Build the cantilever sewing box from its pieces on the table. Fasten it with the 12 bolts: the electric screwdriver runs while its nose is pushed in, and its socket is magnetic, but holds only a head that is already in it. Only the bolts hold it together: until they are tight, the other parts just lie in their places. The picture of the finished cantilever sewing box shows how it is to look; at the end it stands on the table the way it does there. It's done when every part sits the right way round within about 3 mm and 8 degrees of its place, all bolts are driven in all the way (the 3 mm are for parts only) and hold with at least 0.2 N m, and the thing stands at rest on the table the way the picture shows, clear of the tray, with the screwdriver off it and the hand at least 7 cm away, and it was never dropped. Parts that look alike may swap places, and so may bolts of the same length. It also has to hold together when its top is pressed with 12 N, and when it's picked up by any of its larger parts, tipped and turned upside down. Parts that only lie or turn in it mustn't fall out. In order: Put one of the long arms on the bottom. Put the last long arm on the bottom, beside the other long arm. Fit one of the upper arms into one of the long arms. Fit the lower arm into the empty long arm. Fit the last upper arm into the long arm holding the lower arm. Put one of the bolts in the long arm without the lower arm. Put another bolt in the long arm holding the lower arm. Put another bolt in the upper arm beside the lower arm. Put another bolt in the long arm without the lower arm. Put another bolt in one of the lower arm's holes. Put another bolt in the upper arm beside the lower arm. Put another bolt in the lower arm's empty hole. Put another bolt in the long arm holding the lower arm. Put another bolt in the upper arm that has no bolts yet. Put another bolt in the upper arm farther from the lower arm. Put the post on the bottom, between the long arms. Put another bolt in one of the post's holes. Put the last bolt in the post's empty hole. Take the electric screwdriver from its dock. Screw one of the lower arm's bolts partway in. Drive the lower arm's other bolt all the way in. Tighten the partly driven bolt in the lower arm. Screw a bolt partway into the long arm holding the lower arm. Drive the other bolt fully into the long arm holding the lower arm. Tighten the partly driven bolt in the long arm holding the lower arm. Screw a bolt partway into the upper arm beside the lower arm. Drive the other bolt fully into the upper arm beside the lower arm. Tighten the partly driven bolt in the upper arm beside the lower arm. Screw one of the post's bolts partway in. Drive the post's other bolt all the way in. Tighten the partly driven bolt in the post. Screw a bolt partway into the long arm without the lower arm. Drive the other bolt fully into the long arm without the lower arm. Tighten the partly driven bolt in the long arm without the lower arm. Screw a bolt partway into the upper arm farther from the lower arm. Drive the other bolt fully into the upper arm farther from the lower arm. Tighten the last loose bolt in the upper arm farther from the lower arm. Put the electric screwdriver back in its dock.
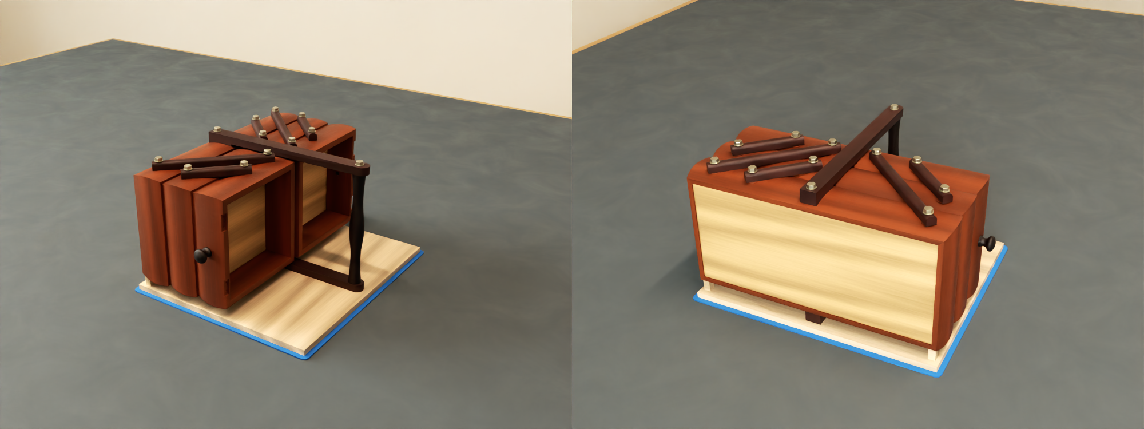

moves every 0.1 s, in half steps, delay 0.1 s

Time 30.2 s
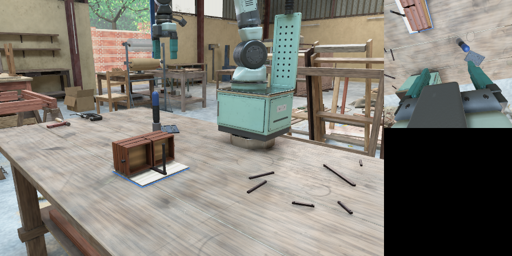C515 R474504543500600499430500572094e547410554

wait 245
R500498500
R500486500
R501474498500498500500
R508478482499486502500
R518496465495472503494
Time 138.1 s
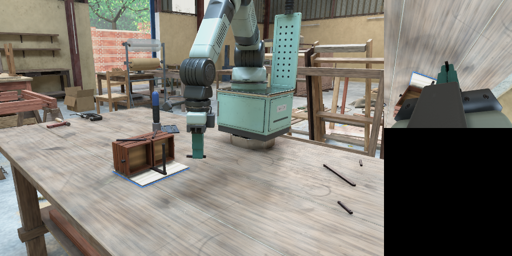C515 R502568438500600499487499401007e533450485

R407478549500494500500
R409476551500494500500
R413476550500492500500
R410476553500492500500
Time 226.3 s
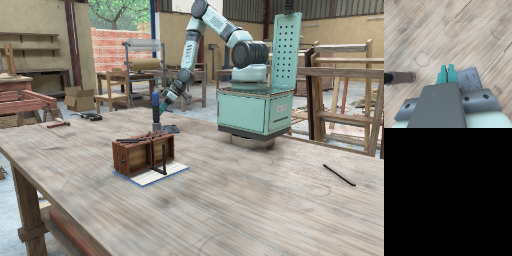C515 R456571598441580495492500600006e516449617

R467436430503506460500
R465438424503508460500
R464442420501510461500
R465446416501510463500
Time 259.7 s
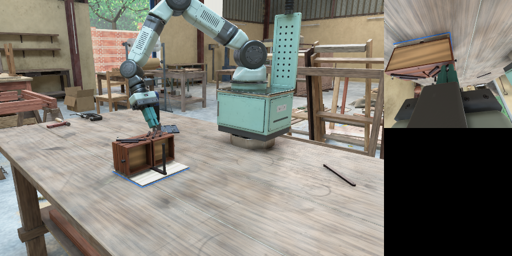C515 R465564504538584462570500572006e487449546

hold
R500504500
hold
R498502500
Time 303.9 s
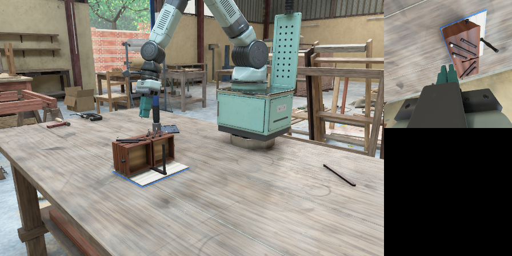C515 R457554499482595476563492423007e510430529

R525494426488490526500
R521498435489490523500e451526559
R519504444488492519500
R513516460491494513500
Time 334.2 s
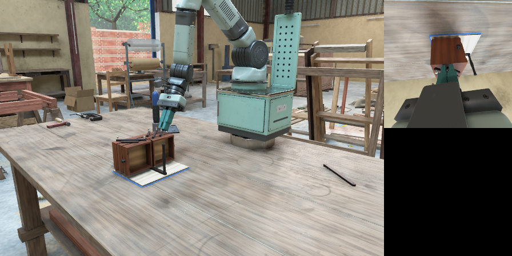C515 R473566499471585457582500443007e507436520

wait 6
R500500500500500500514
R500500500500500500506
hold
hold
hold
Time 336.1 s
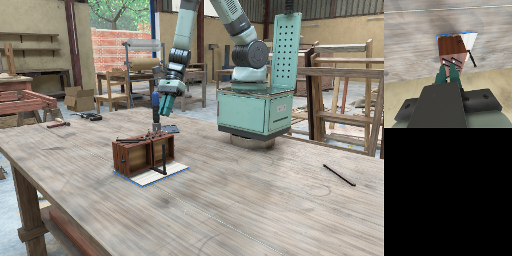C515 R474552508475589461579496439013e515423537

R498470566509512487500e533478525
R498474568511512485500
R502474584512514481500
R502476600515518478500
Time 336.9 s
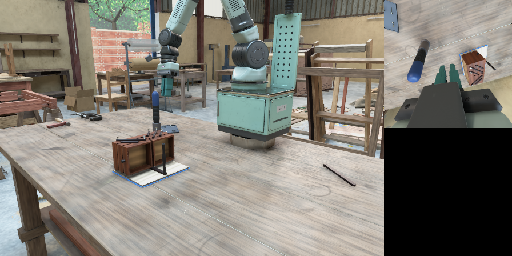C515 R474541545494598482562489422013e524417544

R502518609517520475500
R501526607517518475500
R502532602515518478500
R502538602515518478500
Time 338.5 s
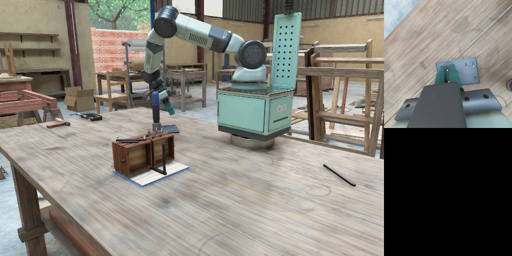C515 R475577616545589508519499402013e476469558

R499534504
R500528502
R498520500502500500500
R500514500
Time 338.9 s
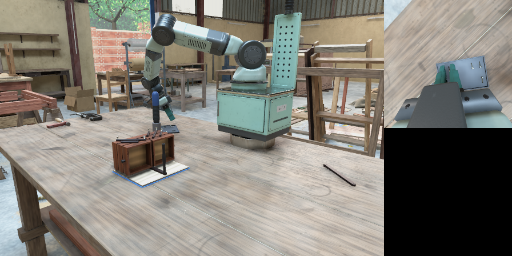C515 R475584618546589508518500402013e474475560

R500506500500500500500
hold
hold
hold
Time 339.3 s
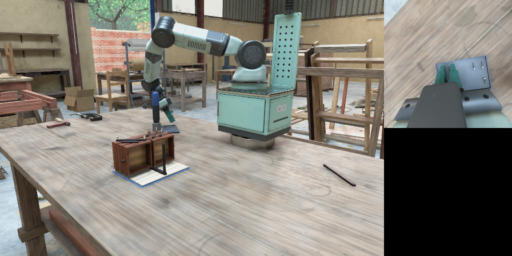C515 R475586618546588508518500402013e473477561

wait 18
R500500500500500498500
R500502500502498493500
R500504500504496485500
R500506498507494476500
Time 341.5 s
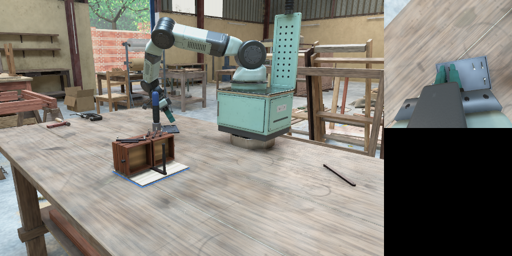C515 R475586618549587510519500402013e473478560

R500506500508492471500
R500508500507492469500
R500508500506494472500
R500508500505494476500
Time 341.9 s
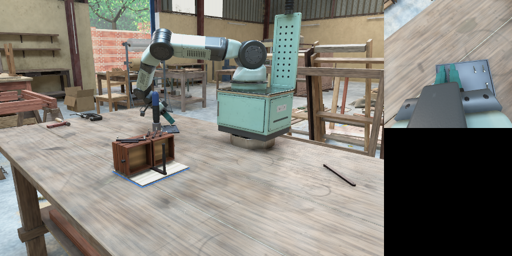C515 R475588617565574516524500403013e471489556

R500508500506494480500
R500512500503496487500
R500516500502498491500
R500514500
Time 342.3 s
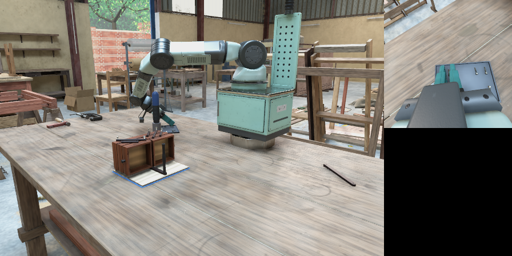C515 R475590618573565520527500404013e470499555

R500510500
R500506500
R500506500
hold
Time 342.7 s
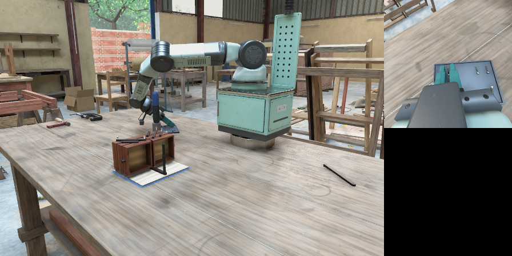C515 R475592617574564521527500404013e470502555

hold
R500502500500500500496
hold
hold
R502502500499500502497
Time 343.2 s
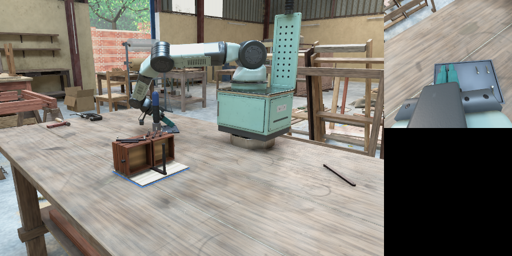C515 R475592617574564521527500404007e470502556

hold
hold
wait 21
R500502500500500500500
hold
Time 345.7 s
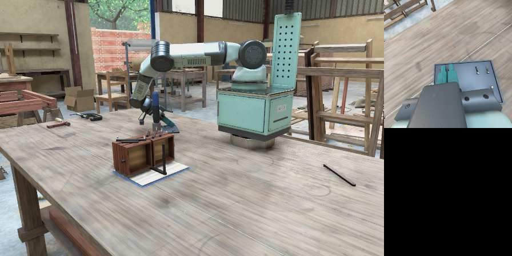C515 R475592617573565521527500404006e470501556

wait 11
R500500500
R500486500
R498470499
R484450494494494499500
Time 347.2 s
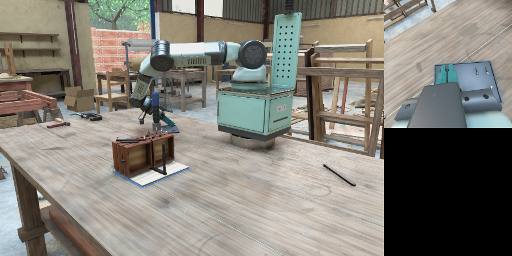C515 R475590617574565521527500404006e470501555

R470438485487486499500
R446432472479476497500
R430434459472468496500
R429442445468462495500
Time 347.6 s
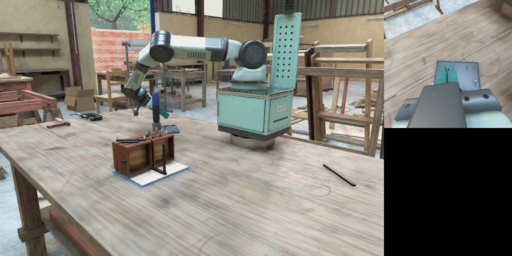C515 R466577613571566522539489409006e470491553

R432446432464460496500
R447458418462458495500
R460466409462458495500
R469472398460456495500
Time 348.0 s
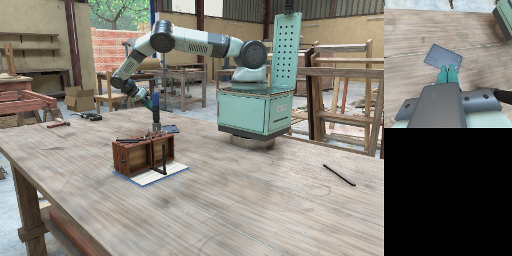C515 R454567598566571525563466431006e472482548

R475474395460456497500
R483480395462458497500
R486482392462458495500
R490484391462456495500
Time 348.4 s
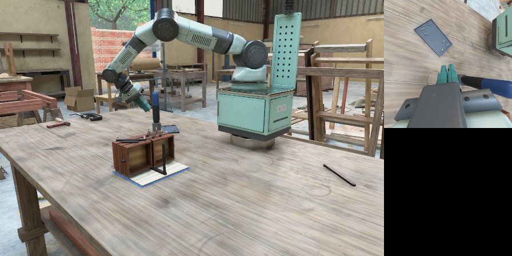C515 R449562576560576525579449466006e476471539

R494484390460456495500
R497486394460458495500
R500486397462458495500
R503486394460456495500
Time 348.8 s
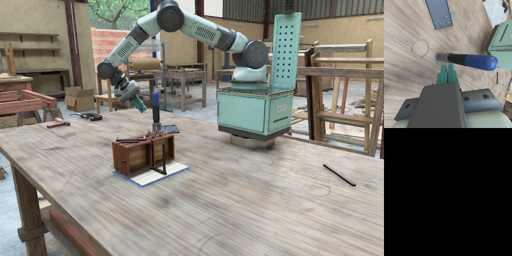C515 R448559553555581521581442508006e481464533

R506486398462458497500
R509488399462458497500
R510490397460456495500
R511490399460456495500
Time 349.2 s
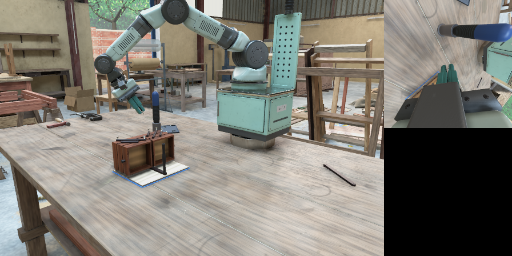C515 R449556531551584515570449549006e485459529

R510490403462458495500
R512490405462458497500
R514492406460458497500
R514492414462460497500
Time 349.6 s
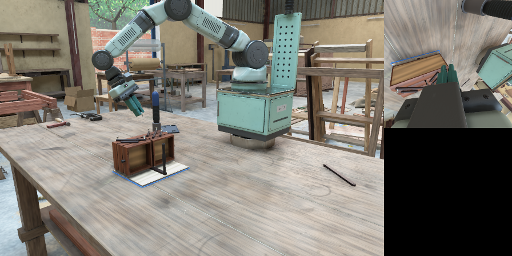C515 R452554510550586507548465581006e486457526

R515494424466462496500
R514496431468466495500
R514500437470468497500
R512504448475472498500
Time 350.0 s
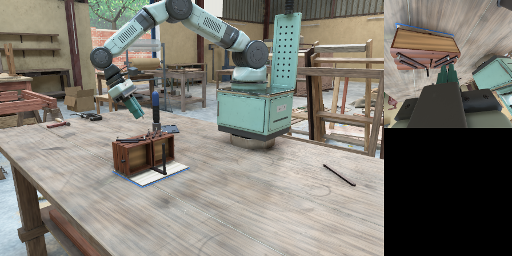C515 R455552494552585499523487596006e487458524

R510510454479476497500
R505522470485484497500
R504534483491492498500
R502534493
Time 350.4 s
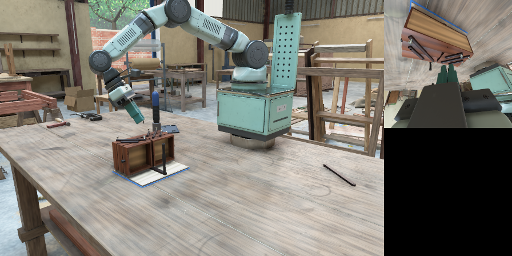C515 R457556486554584496508500600006e485462523

R500528498
R500520500
R500516502
hold
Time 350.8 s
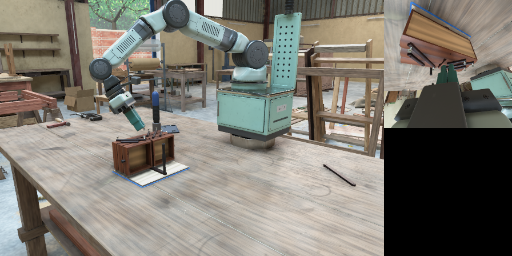C515 R457561486554584495508501600006e484466522

hold
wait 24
R502502500
R506504499
R508504500
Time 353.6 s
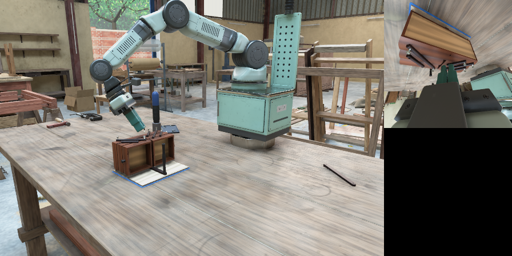C515 R457562486554584495508500600006e483466522

R510506500
R509506502
R508508500e498498507
R504506501
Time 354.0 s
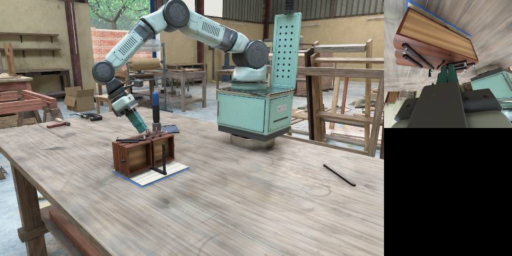C515 R459563486554584495508500600006e484465522

R502506500500498500500
hold
R500504500
hold
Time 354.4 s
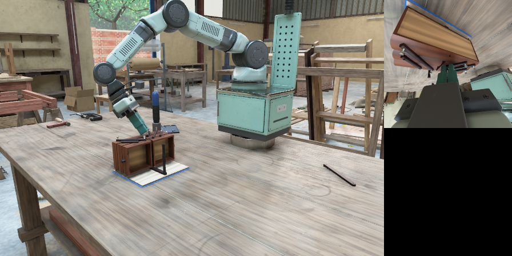C515 R459564486554584496507500600006e483466523

hold
R498502500
hold
R500502500
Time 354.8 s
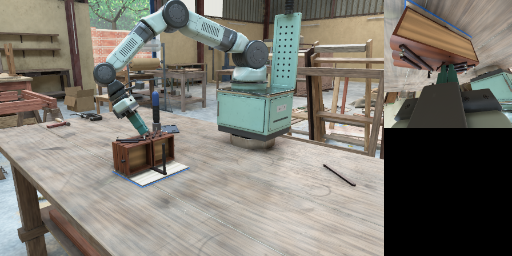C515 R459565486554584496507500600006e483466523

R500502500
R500504500
R500506500
hold
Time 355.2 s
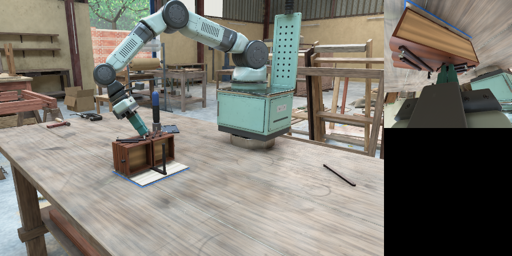C515 R459565486554584496507500600006e483467523

hold
hold
hold
hold
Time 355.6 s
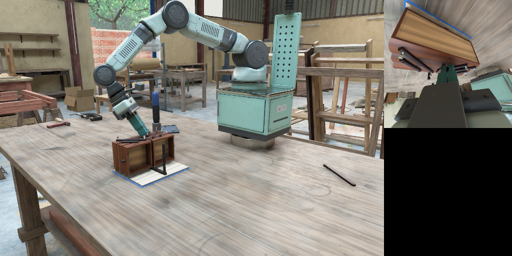C515 R459566486554584496507500600006e483467523

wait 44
R500500500500500500506
hold
hold
hold
R500494500
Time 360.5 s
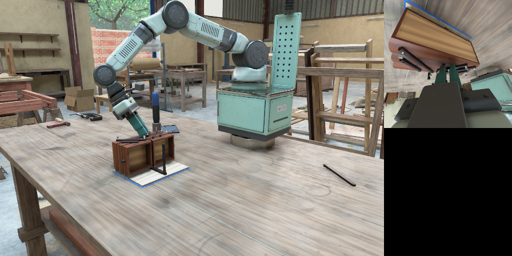C515 R459566486554584496507500600012e483467523

R500482500
R499464504500502502500
R498444519501504506500
R498430535501506512500
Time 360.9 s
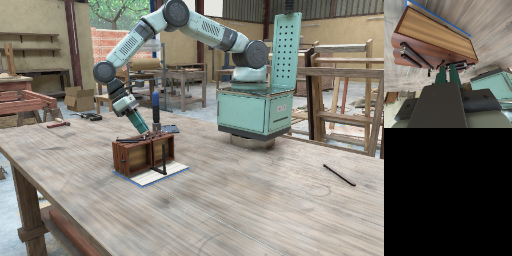C515 R459562486553585496507500600012e484464523

R498422552503510520500
R498418566504516524500
R497418575504520526500
R496426579507524527500
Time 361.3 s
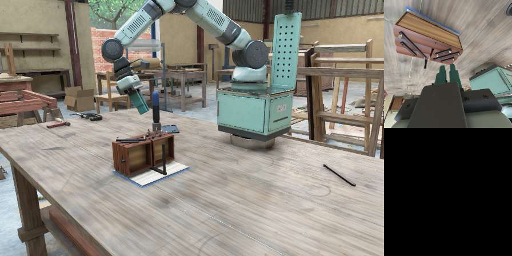C515 R459546496541591493515500599012e493445530

R497430583509528527500
R496436594511536528500
R497444597513542528500
R497452597514546525500
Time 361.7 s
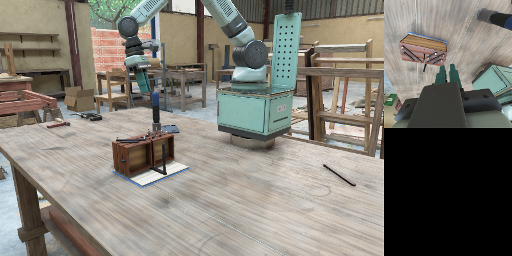C515 R458531514521598492536500593012e509427539

R497462597516550523500
R498472595517552521500
R500484593519552518500
R501492588518554516500
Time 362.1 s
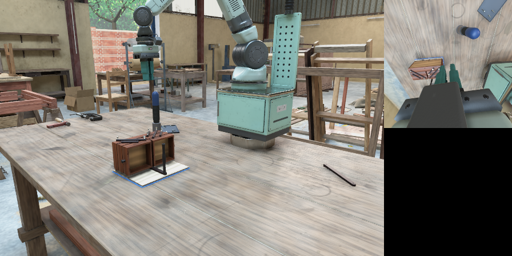C515 R457523535502600499567499575012e523418545

R502500584517554512500
R502508584519556510500
R503514582518556508500
R507518579518556506500
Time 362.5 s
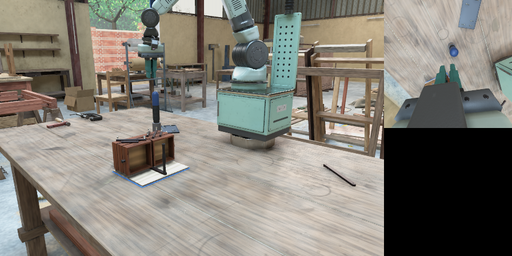C515 R457523553495599513590499543012e526416545

R506524577517556504500
R505530573516556500500
R508536574515558501500
R509540572514558499500e444534491
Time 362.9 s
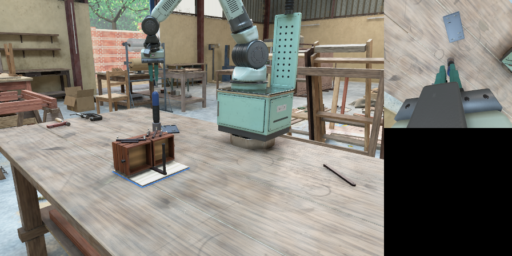C515 R459528569500597526600499503012e521419542

R509544570514558499500
R508546566512556497500
R509550562509556496500
R511554561509558496500
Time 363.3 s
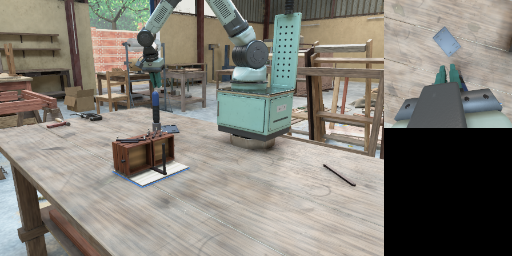C515 R460537584514594532592499461012e508428540

R508558560509558496500
R508562558507558494500
R507566556505558495500
R507570554503558495500
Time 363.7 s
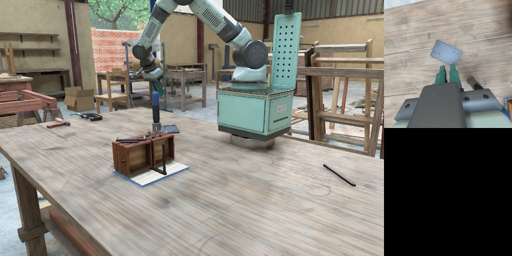C515 R462549597531591528568499427012e493441543

R507572548503556497500
R506568542501550498500e456570558
R505566538501546498500
R503562536501544498500
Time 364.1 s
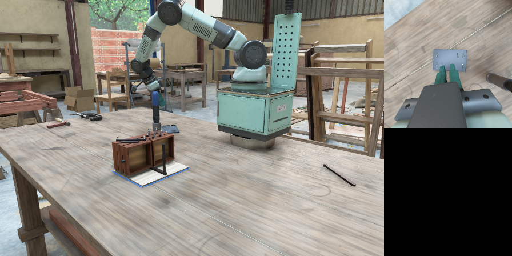C515 R464564607543589514533499406012e481457554

R501560531501538498500
R502554524500530500500
R502550518500520500500
R501544512500512500500
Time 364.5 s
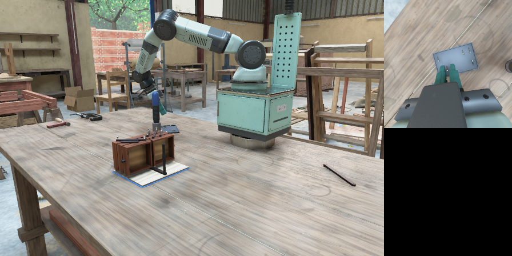C515 R464576614547588502506500400012e475470564

R499538504
R500530502
R500520500
R500512500
